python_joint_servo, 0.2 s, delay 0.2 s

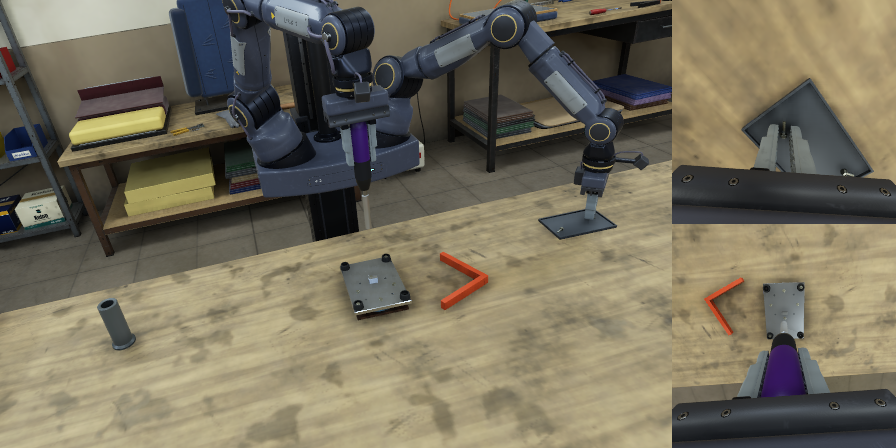R joints -30 44 -9 63 -13 81 25, 549 -42 323, 1 0 -100, 0 -100 0, 32. L joints 30 54 -18 68 -1 46 6, 472 542 20, -1 0 -100, 71 -71 -1, 13. Torso joints 534. Base. Camera 1398 -246 688, -85 14 -50, 23 97 -12
right.servo_j([-0.516, 0.770, -0.156, 1.093, -0.224, 1.418, 0.441])
right.gripper.move(0.032)
left.servo_j([0.530, 0.950, -0.319, 1.188, -0.020, 0.799, 0.109])
left.gripper.move(0.013)
torso.move(0.534)
base.move(0.000, 0.000, 0.000)

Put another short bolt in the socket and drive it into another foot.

right.servo_j([-0.516, 0.769, -0.156, 1.092, -0.223, 1.420, 0.442])
right.gripper.move(0.000)
left.servo_j([0.540, 0.976, -0.315, 1.138, -0.017, 0.823, 0.106])
